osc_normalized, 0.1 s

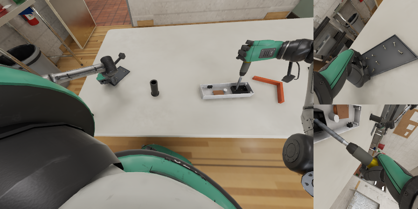R 700 -114 160, 80 45 -41, -53 84 -13, 0, tips 35 62 103, 20 36 70, 5 35 70, -9 31 65, -22 30 62. L 386 504 0, 1 3 -100, -7 -100 -3, 2, tips 17 -35 106, 18 -59 108, 7 -43 74, -10 -40 66, -22 -39 60. Base. Head 26 54. Camera 126 31 499, 41 25 -88, 43 -90 -6

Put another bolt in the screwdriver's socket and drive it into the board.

[0.002, -0.002, 0.056, 0.000, 0.000, 0.000, 1.00, 0.000, 0.000, 0.000, 0.000, 0.000, 0.000, 0.000, 0.000, 0.000, 0.000, 0.000, 0.000, 0.000, 0.000, 0.000, 0.000, 0.000, 0.000, 0.000, 0.000, 0.000, 0.96, 0.000, 0.000, 0.000, 0.000, 0.000, 0.000, 0.000, 0.000, 0.000, 0.000, 0.000, 0.000, 0.000, 0.000, 0.000, 0.000, 0.000, 0.000, 0.000, 0.000]
